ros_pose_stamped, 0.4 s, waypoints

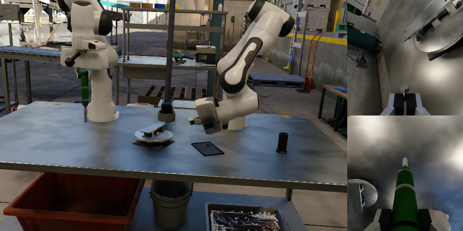R 541 -295 1080, -1 0 -100, -27 -96 0, 30. L 491 149 904, 0 -93 -36, -55 30 -78, 3. Camera 1883 149 1309, -96 -6 -27, -7 100 4
right_pose: {position: {x: 0.5409, y: -0.2947, z: 1.0799}, orientation: {x: 0.991, y: -0.134, z: -0.004, w: 0.002}}
right_gripper: {position: 0.0297}
left_pose: {position: {x: 0.4905, y: 0.1492, z: 0.9040}, orientation: {x: 0.239, y: -0.788, z: 0.543, w: 0.164}}
left_gripper: {position: 0.0027}

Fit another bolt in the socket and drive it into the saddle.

right_pose: {position: {x: 0.5410, y: -0.2946, z: 1.0807}, orientation: {x: 0.991, y: -0.134, z: -0.004, w: 0.001}}
right_gripper: {position: 0.0003}
left_pose: {position: {x: 0.4588, y: 0.1284, z: 0.9134}, orientation: {x: 0.435, y: -0.641, z: 0.520, w: 0.359}}
left_gripper: {position: 0.0000}
